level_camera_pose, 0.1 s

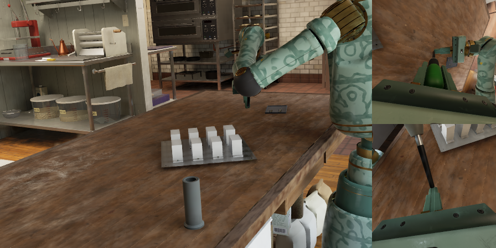R 236 394 1789, -2 71 -70, -100 0 2, 0. L 231 264 1679, 1 81 59, 36 -55 75, 33. Base. Camera 476, -2 25 97, 100 7 0
R559598697498571430400500502000 L558566670501581559536445575033 B500500500

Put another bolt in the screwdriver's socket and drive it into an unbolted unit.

R559598697498571429400500502000 L558565670500581559536445575001
